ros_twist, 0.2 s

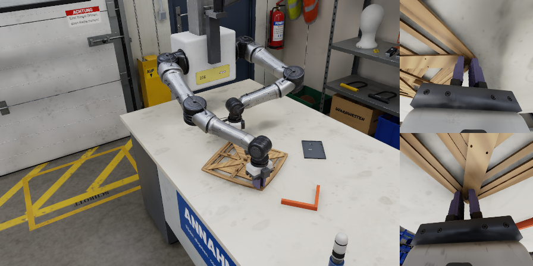R 701 -172 27, 0 0 -100, -1 100 0, 14. L 356 -49 27, 0 0 -100, -87 49 0, 14. Base. Camera 1524 -851 896, -77 40 -51, 49 87 -6

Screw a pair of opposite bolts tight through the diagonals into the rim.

right_twist: {linear: {x: 0.001, y: 0.000, z: 0.001}, angular: {x: 0.00, y: 0.00, z: 2.15}}
right_gripper: {position: 0.014}
left_twist: {linear: {x: 0.000, y: 0.001, z: 0.001}, angular: {x: 0.00, y: 0.00, z: 2.16}}
left_gripper: {position: 0.014}
cmd_vel: {linear: {x: 0.000, y: 0.000}, angular: {z: 0.00}}
